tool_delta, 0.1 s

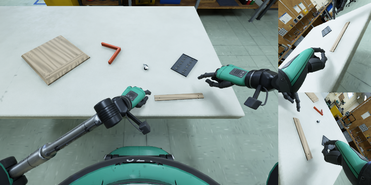R 323 430 284, 5 98 19, -65 -12 75, 0, tips 32 78 94, 29 110 122, 5 41 64, -10 38 58, -22 37 55. L 3 473 217, 9 99 14, -52 17 -84, 0, tips 32 -78 94, 28 -110 122, 5 -40 64, -10 -37 59, -22 -38 54. Base. Head 0 52. Camera 504, 0 87 50, 100 0 0

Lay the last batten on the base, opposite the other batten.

R496472502498508509500t500500500i499499500m500499501r500500500 L500500500i500500500m500500500r500500500l499500501 B500500500
